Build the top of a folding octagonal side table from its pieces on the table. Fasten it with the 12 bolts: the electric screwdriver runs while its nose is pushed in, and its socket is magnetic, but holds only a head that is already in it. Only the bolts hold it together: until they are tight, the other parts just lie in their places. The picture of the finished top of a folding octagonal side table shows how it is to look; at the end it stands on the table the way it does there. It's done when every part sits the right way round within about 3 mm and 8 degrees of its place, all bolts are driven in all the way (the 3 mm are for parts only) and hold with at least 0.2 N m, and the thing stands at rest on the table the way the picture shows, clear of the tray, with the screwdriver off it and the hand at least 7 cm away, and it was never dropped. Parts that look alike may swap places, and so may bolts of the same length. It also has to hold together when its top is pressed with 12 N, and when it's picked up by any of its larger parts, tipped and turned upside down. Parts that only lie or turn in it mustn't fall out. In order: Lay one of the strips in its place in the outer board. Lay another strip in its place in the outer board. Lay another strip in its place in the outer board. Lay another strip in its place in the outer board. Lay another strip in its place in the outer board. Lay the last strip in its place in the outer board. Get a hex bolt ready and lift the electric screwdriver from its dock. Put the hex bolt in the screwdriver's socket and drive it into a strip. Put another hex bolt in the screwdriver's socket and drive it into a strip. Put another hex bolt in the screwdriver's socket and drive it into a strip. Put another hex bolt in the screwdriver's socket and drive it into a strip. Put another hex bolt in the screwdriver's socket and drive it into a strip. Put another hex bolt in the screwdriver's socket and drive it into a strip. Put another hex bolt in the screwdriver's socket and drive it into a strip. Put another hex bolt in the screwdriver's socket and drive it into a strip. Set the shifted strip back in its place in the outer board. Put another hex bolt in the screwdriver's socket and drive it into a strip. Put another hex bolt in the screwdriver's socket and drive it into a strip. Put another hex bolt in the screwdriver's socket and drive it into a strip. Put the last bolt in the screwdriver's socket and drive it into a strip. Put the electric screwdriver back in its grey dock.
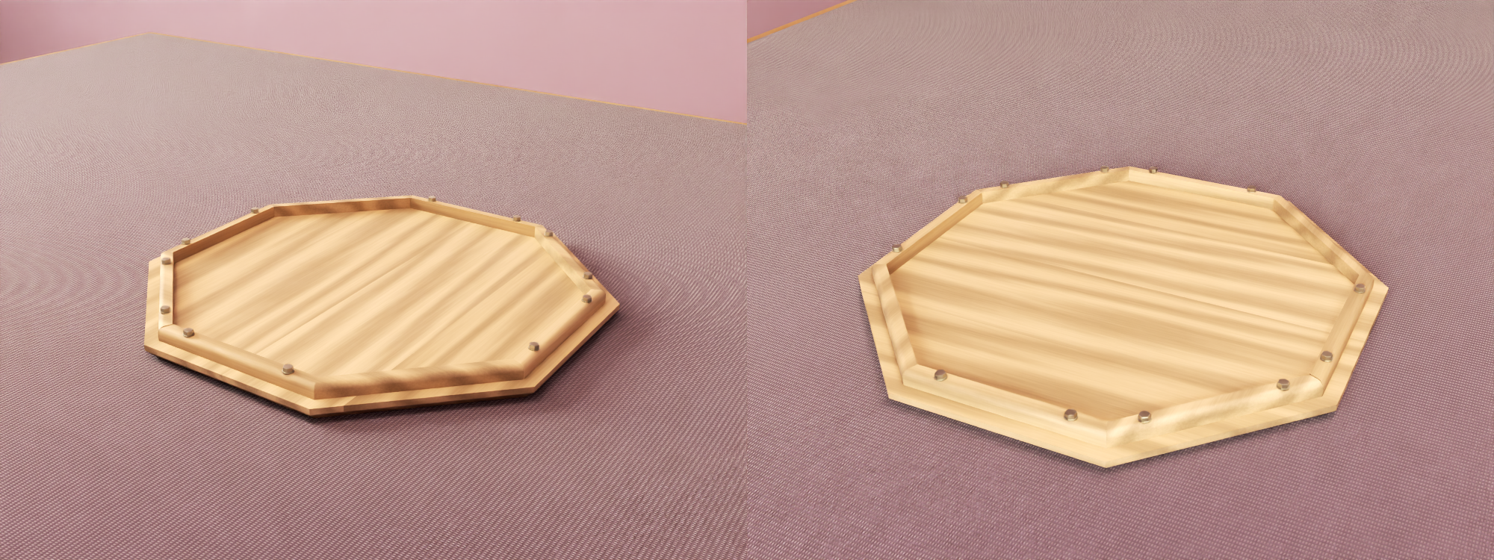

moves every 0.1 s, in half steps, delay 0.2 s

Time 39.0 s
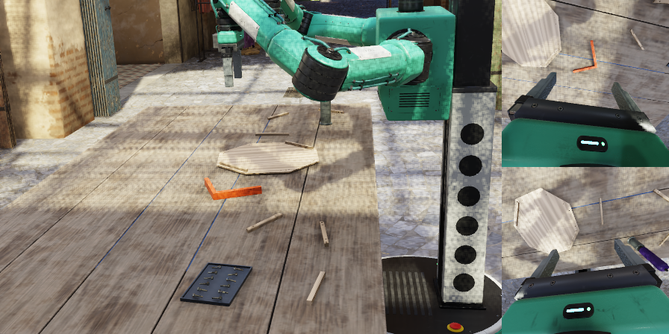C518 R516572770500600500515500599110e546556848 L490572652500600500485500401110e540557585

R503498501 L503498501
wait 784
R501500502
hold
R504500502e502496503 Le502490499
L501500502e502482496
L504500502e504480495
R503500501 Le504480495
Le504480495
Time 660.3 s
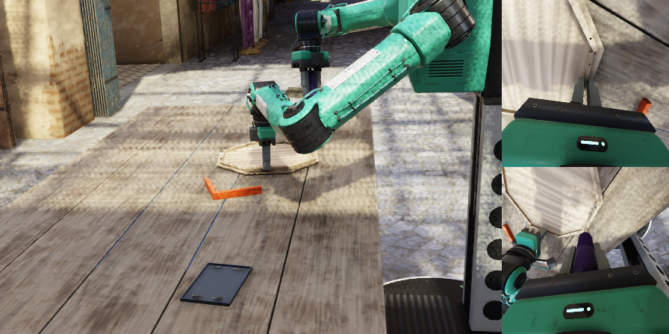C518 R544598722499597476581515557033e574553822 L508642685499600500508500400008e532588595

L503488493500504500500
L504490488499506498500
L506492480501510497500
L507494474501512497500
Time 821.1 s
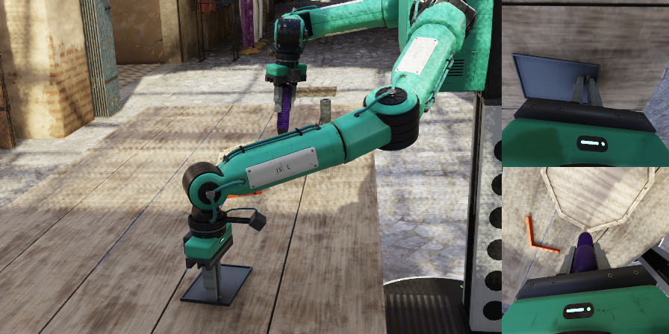C518 R521600685492600500580507559033e539551777 L482646508500600500468500405010e568571537

R494496501502500492500
R497498502
R501498502
hold
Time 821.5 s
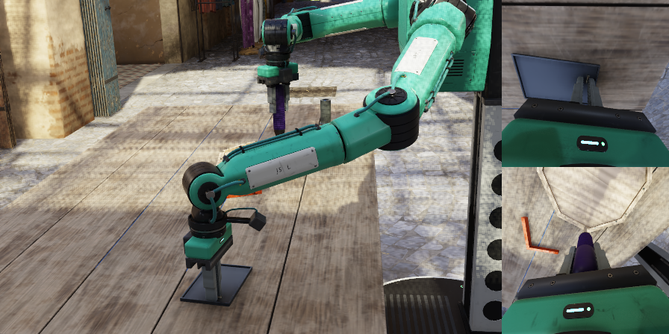C518 R518600685500600500581500559033e539551776 L482646508500600500468500405010e568571537

hold
hold
hold
hold
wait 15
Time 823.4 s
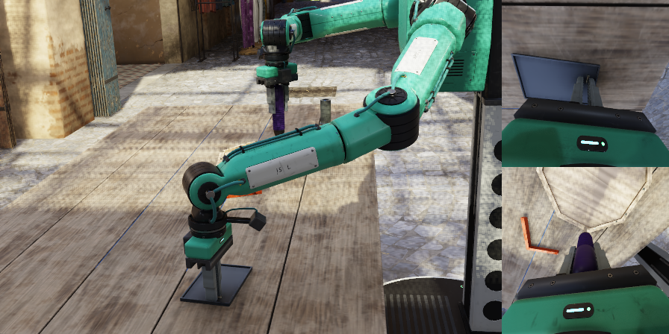C518 R518601685500600500581500559033e539551776 L482646508500600500468500405010e568571537

hold
hold
hold
hold
hold
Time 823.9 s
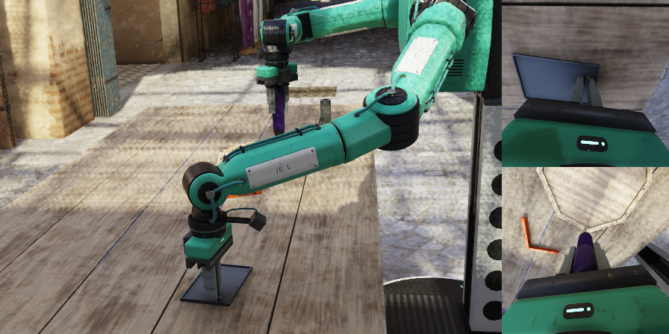C518 R518601685500600500581500559033e539551776 L482646508500600500468500405010e568571537

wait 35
R503496501
R503498501
hold
R502500503
R502500503501500497500
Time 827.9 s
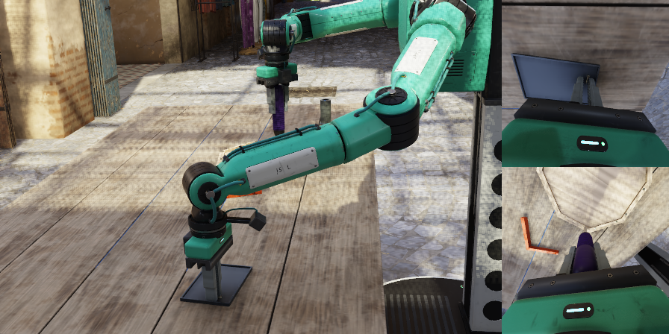C518 R518601685500600500581500559033e539552775 L482646508500600500468500405010e568571537

R501500502
R503500501
R504502502
hold
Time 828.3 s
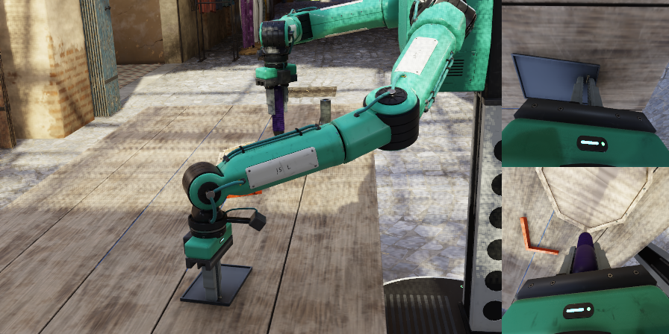C518 R518601685500600500581500559033e539552775 L482646508500600500468500405010e568571537

hold
hold
hold
R504502502
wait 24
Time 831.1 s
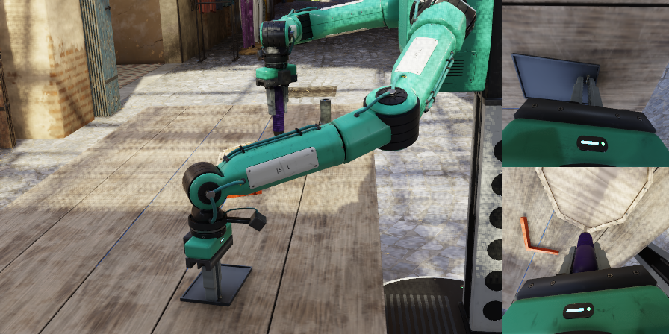C518 R518602685500600500581500559033e539552776 L482646508500600500468500405010e568571537

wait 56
R502502503 L503498501500498500490
hold
hold
hold
